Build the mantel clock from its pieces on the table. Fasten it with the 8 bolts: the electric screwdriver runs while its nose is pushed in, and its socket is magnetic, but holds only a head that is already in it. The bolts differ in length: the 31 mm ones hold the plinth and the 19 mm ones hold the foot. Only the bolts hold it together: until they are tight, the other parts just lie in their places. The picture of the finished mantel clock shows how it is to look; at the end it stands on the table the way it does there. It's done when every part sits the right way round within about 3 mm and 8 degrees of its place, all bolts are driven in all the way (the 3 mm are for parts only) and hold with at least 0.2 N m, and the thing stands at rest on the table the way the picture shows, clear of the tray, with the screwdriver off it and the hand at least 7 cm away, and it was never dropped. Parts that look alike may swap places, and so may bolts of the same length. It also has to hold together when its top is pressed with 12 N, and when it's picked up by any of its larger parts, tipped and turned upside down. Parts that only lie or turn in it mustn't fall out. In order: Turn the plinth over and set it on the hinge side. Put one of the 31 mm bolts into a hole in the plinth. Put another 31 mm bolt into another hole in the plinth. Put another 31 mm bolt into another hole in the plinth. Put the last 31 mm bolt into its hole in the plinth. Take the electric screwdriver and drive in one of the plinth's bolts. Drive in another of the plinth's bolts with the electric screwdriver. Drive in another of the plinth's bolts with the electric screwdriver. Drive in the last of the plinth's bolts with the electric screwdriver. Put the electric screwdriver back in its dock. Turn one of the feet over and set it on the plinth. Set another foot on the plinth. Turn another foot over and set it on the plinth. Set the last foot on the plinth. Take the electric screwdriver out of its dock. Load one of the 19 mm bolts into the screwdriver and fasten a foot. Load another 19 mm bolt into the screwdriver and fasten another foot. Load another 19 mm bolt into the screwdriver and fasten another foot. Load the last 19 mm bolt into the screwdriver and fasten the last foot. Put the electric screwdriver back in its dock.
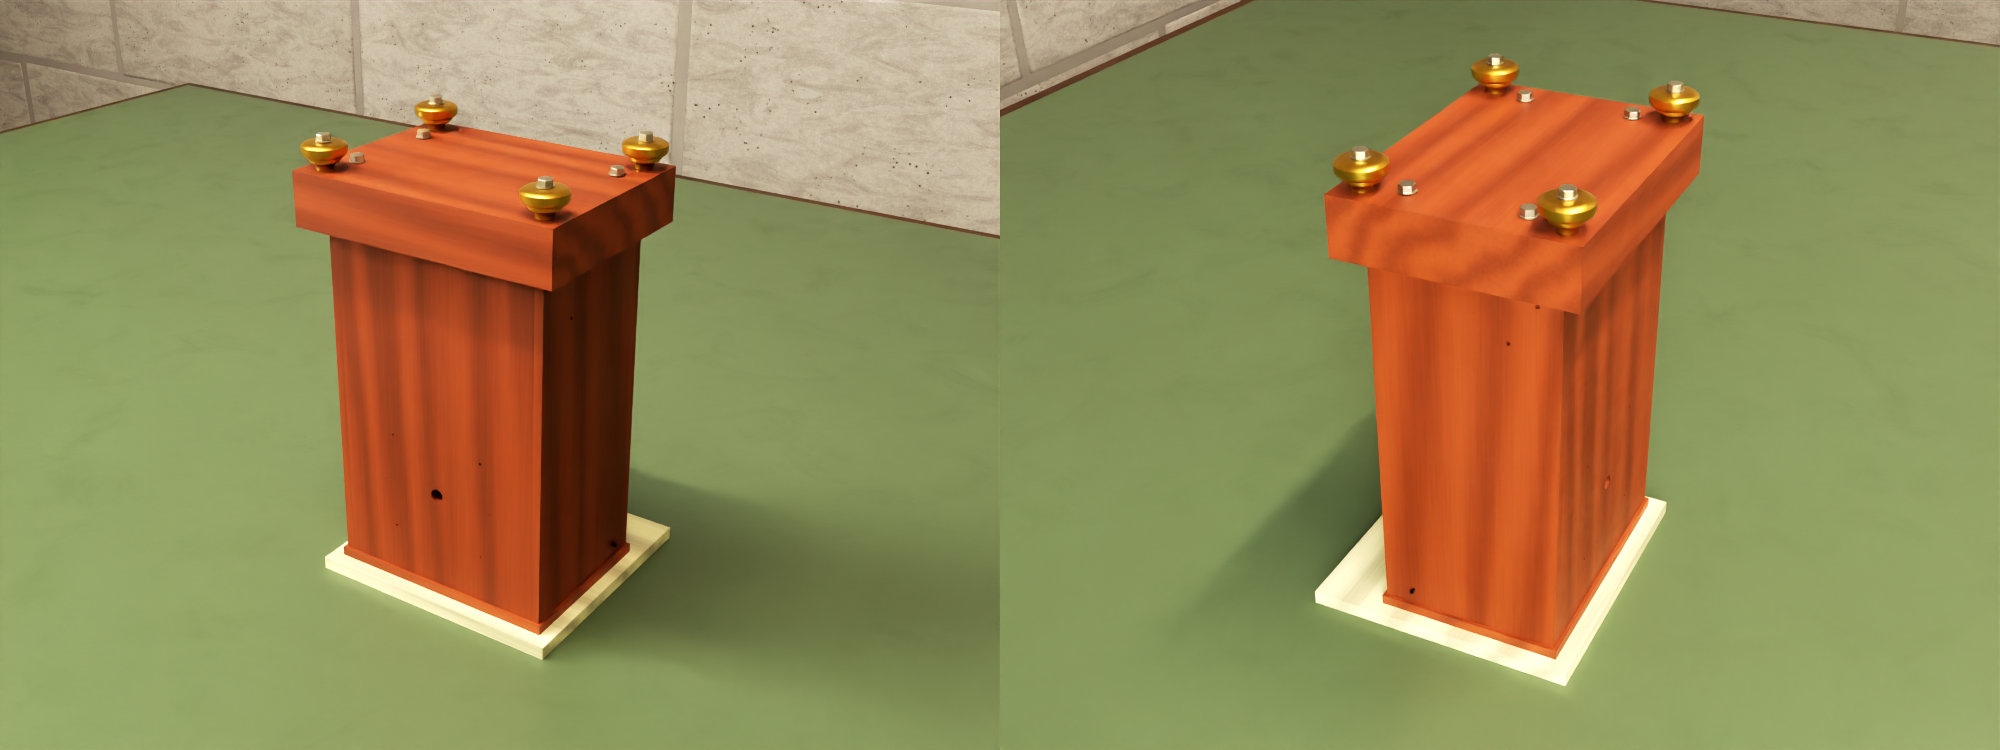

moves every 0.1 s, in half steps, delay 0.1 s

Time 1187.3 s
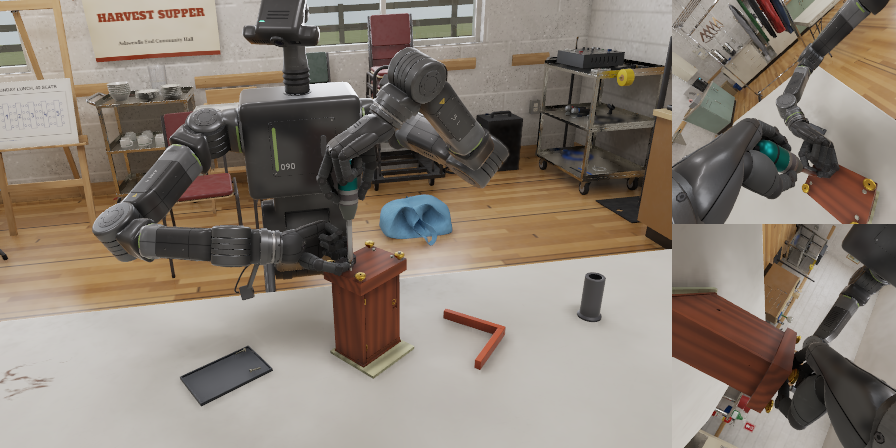C524 R504617460587520455546500589000t518541606i519553607m507545563r490543556l478542551e386611499 L503582461495600498599505516027t515473624i523431625m506430625r489458556l478458551e569583507

hold
Rt500505497 L500498504
hold
L501498503t502485495
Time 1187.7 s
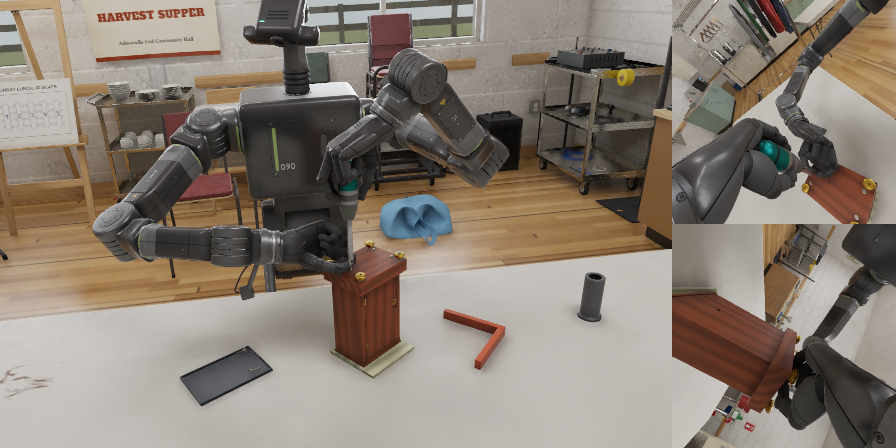C524 R504617460587520455546500589000t518541606i519553607m507545563r490543556l478542551e386611499 L503583461495600498599505516027t515473624i523431625m506430625r489458556l478458551e569584507

hold
L499500502t502485496
hold
L501496503
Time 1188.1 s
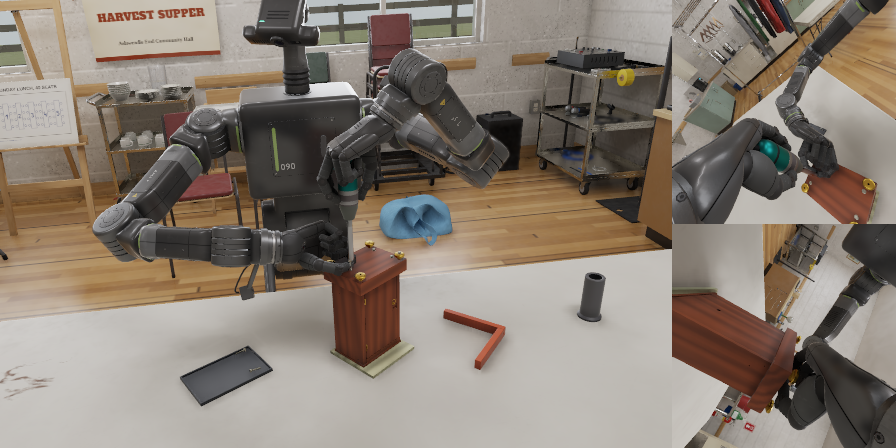C524 R504617460587520455546500589000t518541606i519553607m507545563r490543556l478542551e386611499 L503583461495600498599505516027t516473624i523431625m506430625r489458556l478458551e569584507

L501496503
hold
hold
hold
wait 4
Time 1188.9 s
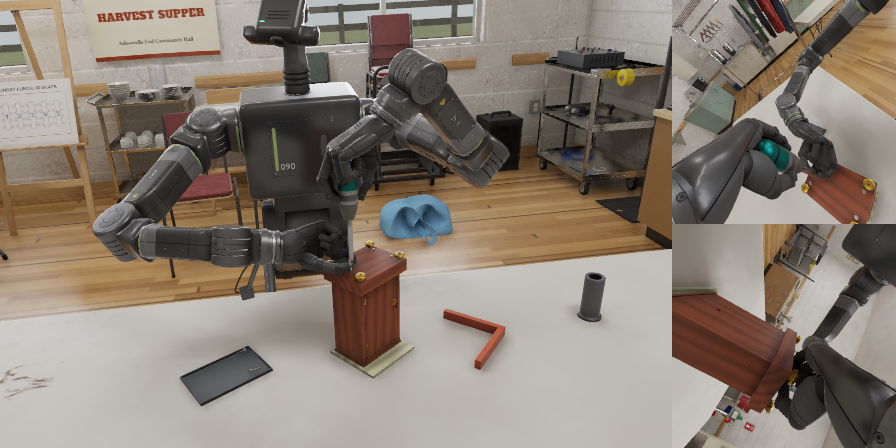C524 R504617460587520455546500589000t518541606i519553607m507545563r490543556l478542551e386611499 L503583461495600498599505516027t516473624i523431625m506430625r489458556l478458551e569584507

hold
hold
hold
Lt501485496
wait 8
Li498508498
Ri501495498
Rt499506497
hold
Ri501495497 Li499507498
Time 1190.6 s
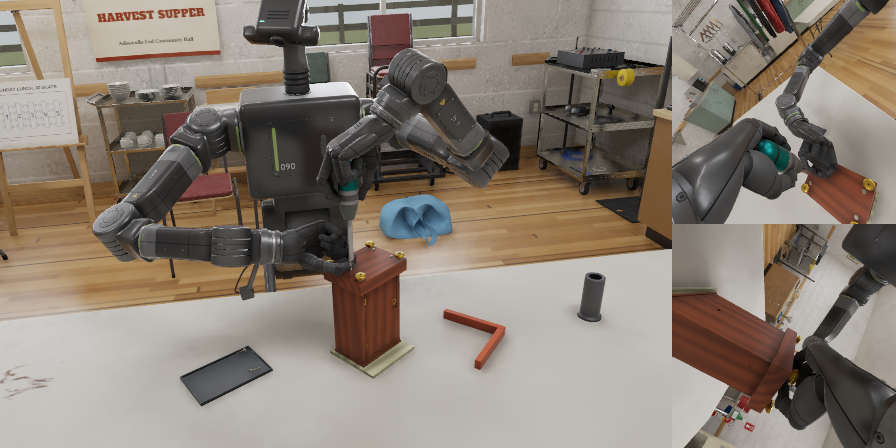C524 R504617460587520455546500589000t518541606i519553608m507545562r490543556l478542551e386611499 L503583461495600498599505516028t516473624i522431625m506430625r489458556l478458551e569584507

hold
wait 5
Rt501506496 Lt500485496
hold
hold
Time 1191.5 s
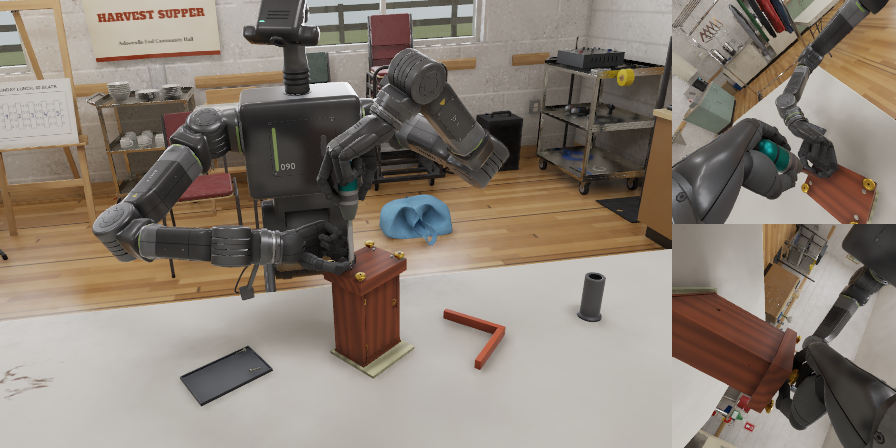C524 R504617460587520455546500589000t517541606i519553608m507545562r490543556l478542551e386611499 L503583461496600498599505516028t515473624i522431625m506430625r489458556l478458551e569584507

Lm501508497
hold
hold
hold
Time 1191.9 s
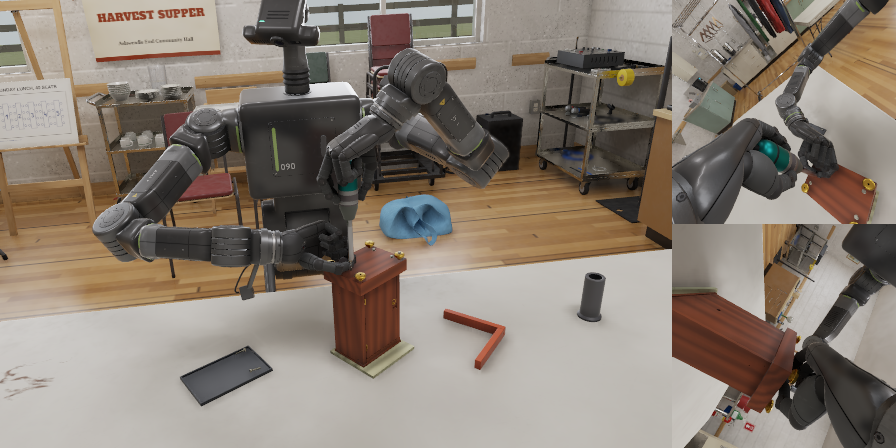C524 R504617460587520455546500589000t517541606i519553608m507545562r490543556l478542551e386611499 L503583461496600498599505516028t515473624i522431625m507430625r489458556l478458551e569584507

Lt501485496
hold
L499496502500496500500
L498496504500484500500
L498496504500472500500
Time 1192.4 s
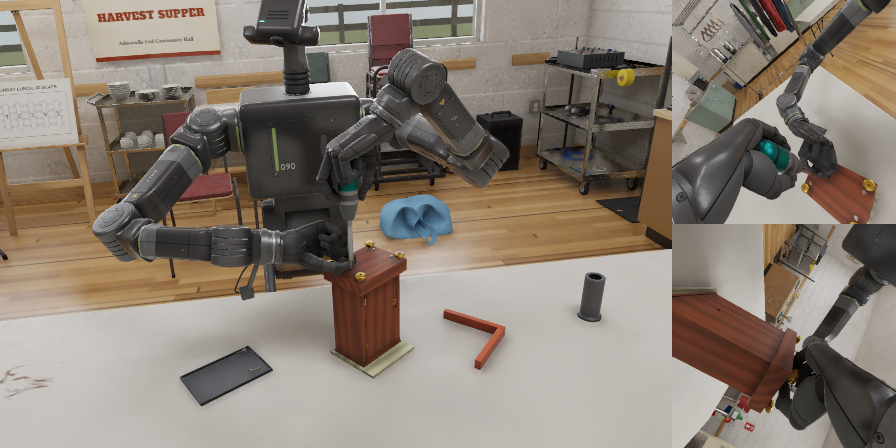C524 R504617460587520455546500589000t517541606i519553608m507545562r490543556l478542551e386611499 L503583461496600498598505519028t515473624i522431625m507430625r489458556l478458551e569584507

L498498504499468502500t502485496i500507499
L498498504499466502500
L498498504500466500500
L496498503500468500500
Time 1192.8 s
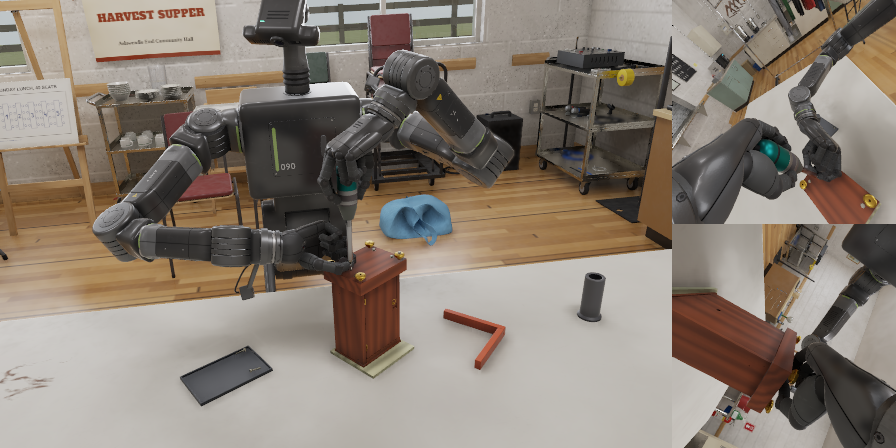C524 R504617460587520455546500589000t517541606i519553608m507545562r490543556l478542551e386611499 L502583461496600497591505542028t515473624i523431625m507430625r489458556l478458551e572584509

L496496503500468500500m499508498
L501496503500468500500
L501496503500468500500
L501496503500468500500
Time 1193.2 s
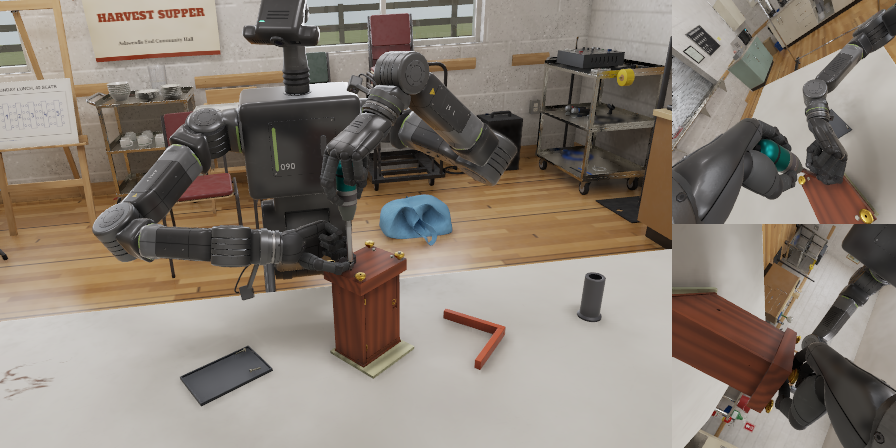C524 R504617460587520455546500589000t517541606i519553608m507545562r490543556l478542551e386611499 L502583461496600496578505563028t515473624i524431625m507430625r489458556l478458551e574584510

L498496504498468499500m500508497
L498496504498468499500
L498496504500468500500
L498496504500468500500
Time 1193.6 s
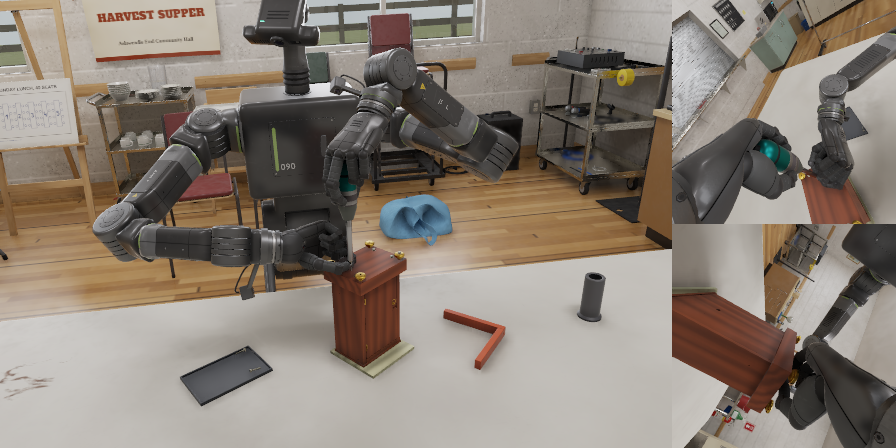C524 R504617460587520455546500589000t517541606i519553608m507545562r490543556l478542551e386611499 L502583461497600495558505581027t516473624i524431625m507430625r489458556l478458551e575582510

L498496504500468500500
L499496502500472500500
hold
L501496503500502500500
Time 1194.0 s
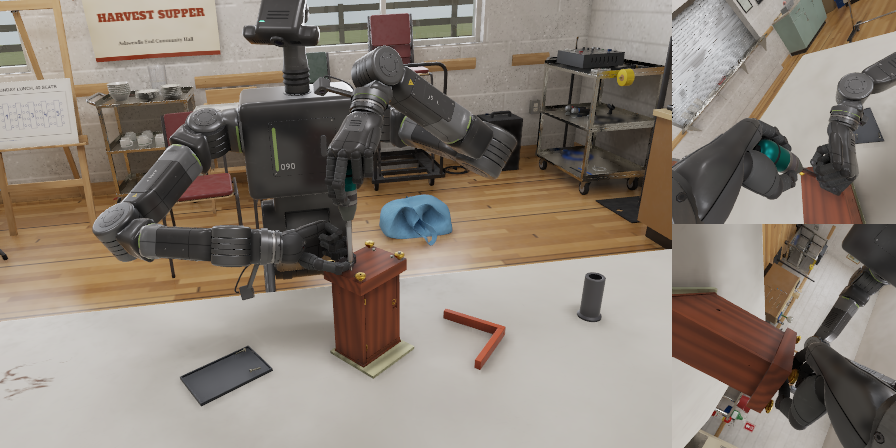C524 R504617460587520455546500589000t517541606i519553608m507545562r490543556l478542551e386611499 L502583461498600495542505591027t516473624i524431625m507430625r489458556l478458551e574580510

L501496503500520500500
L502496501500532500500
L502496501500536500500
L501496503500538500500
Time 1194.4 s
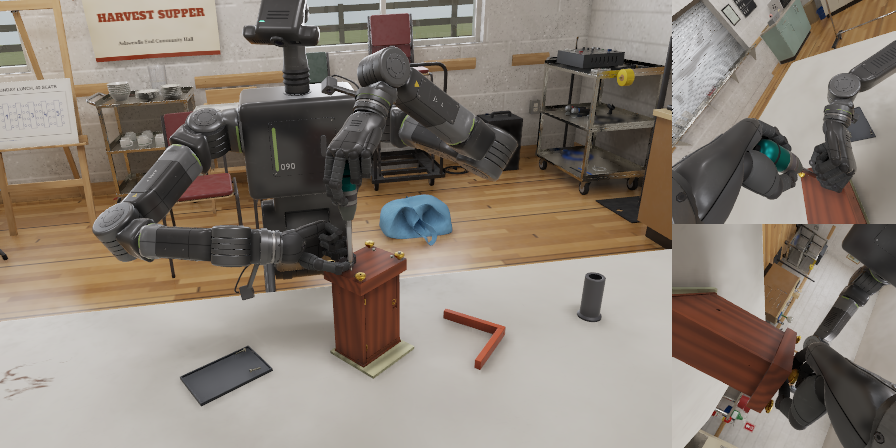C524 R504617460587520455546500589000t517541606i519553608m507545562r490543556l478542551e386611499 L502583461497600495556505582027t516473624i524431625m507430625r489458556l478458551e574581510

L501496503500538500500
L501496503500538500500
L501496503500536500500
Ri501496498 L499496502500530500500
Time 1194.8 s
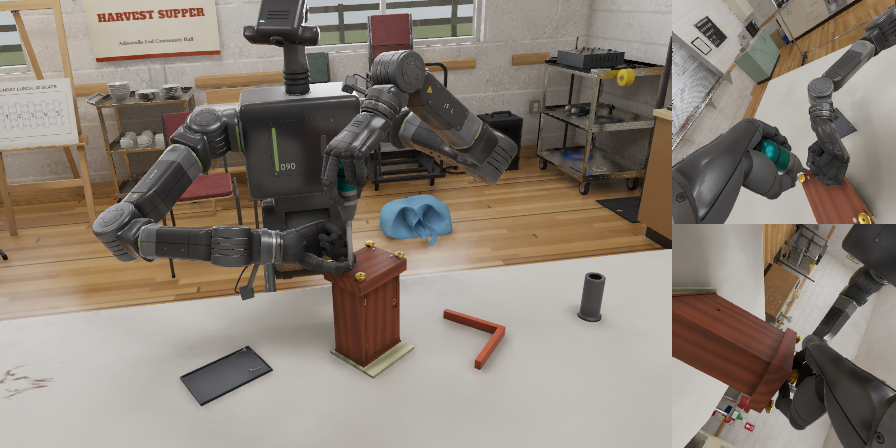C524 R504617460587520455546500589000t517541606i519553608m507545562r490543556l478542551e386611499 L502583461497600496577505563027t516473624i524431625m507430625r489458556l478458551e574583510

L499498502500518500500
hold
L501498503
L501500503
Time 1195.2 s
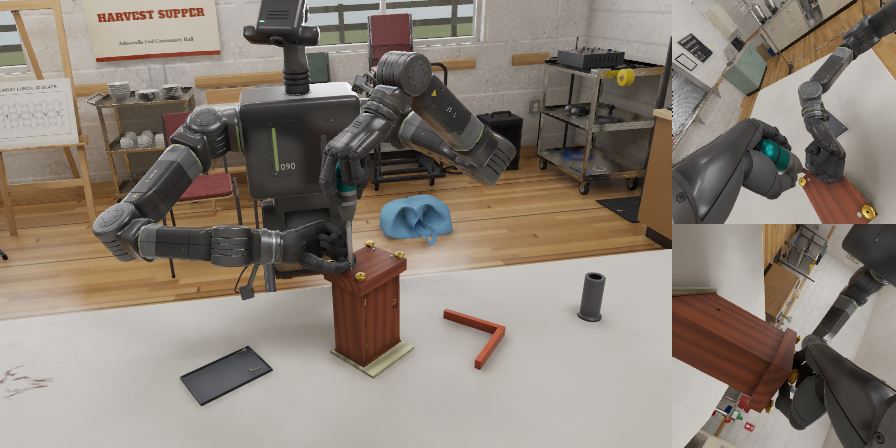C524 R504617460587520455546500589000t518541606i519553608m507545562r490543556l478542551e386611499 L502583461496600497584505554027t516473624i524431625m507430625r489458556l478458551e573584510

hold
L501500503
Lm500507498
L499502502
Lt502485496
L501496503
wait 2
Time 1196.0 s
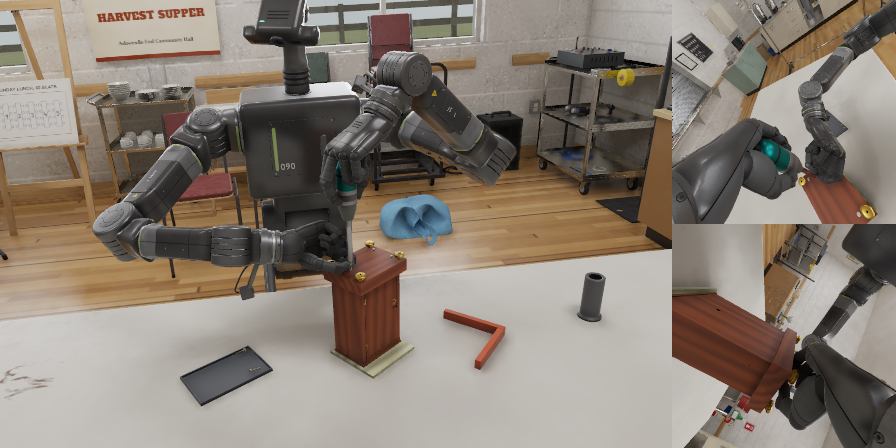C524 R504617460587520455546500589000t517541606i519553608m507545562r490543556l478542551e386611499 L502583461496600497584505555028t516473624i524431625m507430625r489458556l478458551e574584510

hold
Lt501485496
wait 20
L499498502500492500500
L498498504500480500500
L498498504500472500500
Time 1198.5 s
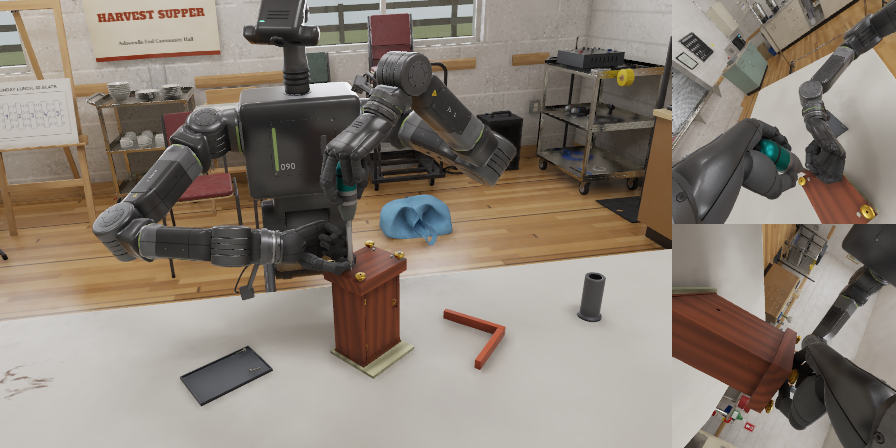C524 R504617460587520455546500589000t517541606i519553608m507545562r490543556l478542551e386611499 L502583461496600497581505558028t516473624i524431625m507430625r489458556l478458551e574584510

L498498504500470500500
L496498503500470500500
L496498503498470499500
L498498504498470499500i499508498
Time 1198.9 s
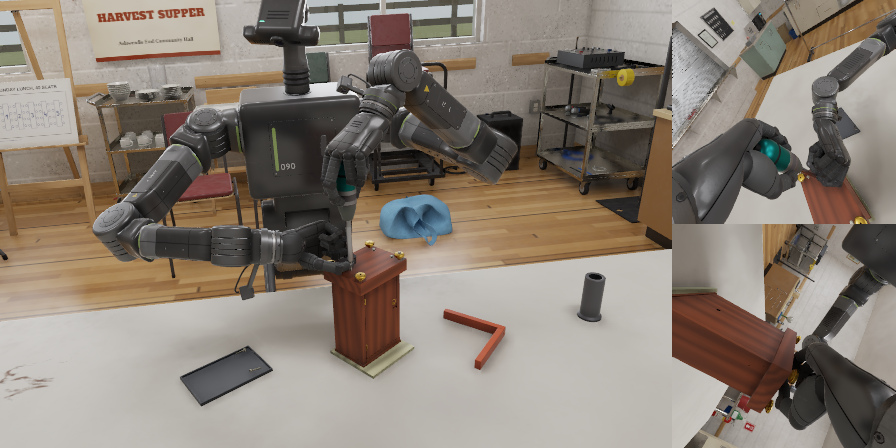C524 R504617460587520455546500589000t517541606i519553608m507545562r490543556l478542551e386611499 L502583461497600496568505573028t516473624i524431625m507430625r489458556l478458551e574583510

L498498504500470500500
L499496502500470500500
L499494502500470500500
L499496502500478500500
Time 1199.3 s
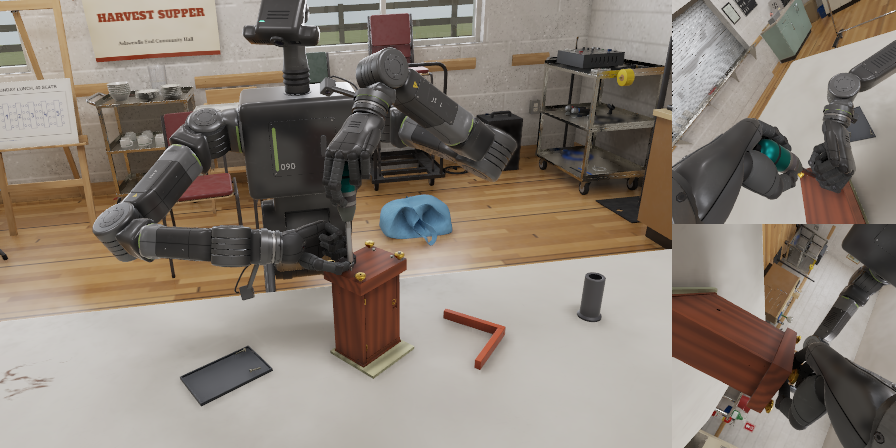C524 R504617460587520455546500589000t517541606i519553608m507545562r490543556l478542551e386611499 L502583461498600495550505586028t516473624i524431625m507430625r489458556l478458551e574581510

hold
L501496503498508499500
L501496503500524500500
L501496503500534500500
